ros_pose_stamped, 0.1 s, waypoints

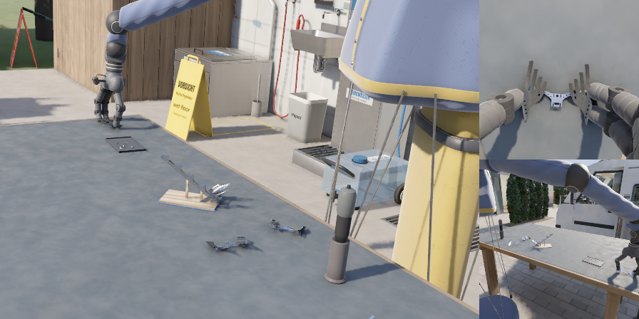R 882 -677 26, 7 10 -99, 61 -79 -3, 77, tips 0 -54 176, 15 44 178, -15 47 178. Base. Camera 560 1547 657, -8 -94 -32, -100 5 8
pose: {position: {x: 0.8818, y: -0.6772, z: 0.0262}, orientation: {x: -0.944, y: -0.324, z: -0.049, w: 0.035}}
gripper: {position: 0.0766}
thumb: {thumb_x: 0.0000, thumb_y: -0.0537, thumb_z: 0.1765}
index: {index_x: 0.0152, index_y: 0.0437, index_z: 0.1780}
middle: {middle_x: -0.0152, middle_y: 0.0471, middle_z: 0.1780}
base: {forward: 0.0000, left: 0.0000, turn_left: 0.000}

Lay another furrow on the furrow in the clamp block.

pose: {position: {x: 0.8819, y: -0.6773, z: 0.0339}, orientation: {x: -0.944, y: -0.324, z: -0.049, w: 0.035}}
gripper: {position: 0.0617}
thumb: {thumb_x: 0.0000, thumb_y: -0.0321, thumb_z: 0.1736}
index: {index_x: 0.0152, index_y: 0.0271, index_z: 0.1751}
middle: {middle_x: -0.0152, middle_y: 0.0291, middle_z: 0.1758}
